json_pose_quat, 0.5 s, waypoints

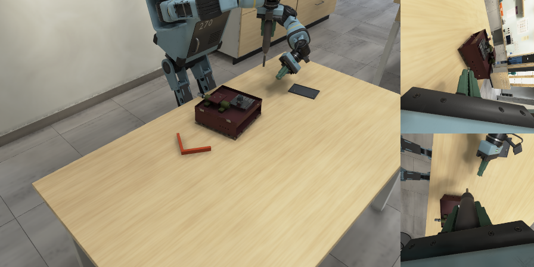R 462 -10 1134, 0 0 -100, 87 49 0, 36. L 508 72 892, -1 -89 -45, -56 -37 74, 2. Base. Camera 1332 -1324 1768, -55 55 -62, 71 70 0
{"right": {"position": [0.462, -0.010, 1.134], "rotation": [0.002, 0.507, 0.862, 0.000], "gripper": 0.036}, "left": {"position": [0.508, 0.072, 0.892], "rotation": [0.501, 0.814, -0.252, 0.149], "gripper": 0.002}, "base": [0.000, 0.000, 0.000]}

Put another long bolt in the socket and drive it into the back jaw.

{"right": {"position": [0.462, -0.010, 1.135], "rotation": [0.002, 0.507, 0.862, 0.001], "gripper": 0.000}, "left": {"position": [0.473, 0.017, 0.915], "rotation": [0.520, 0.589, -0.471, 0.400], "gripper": 0.000}}
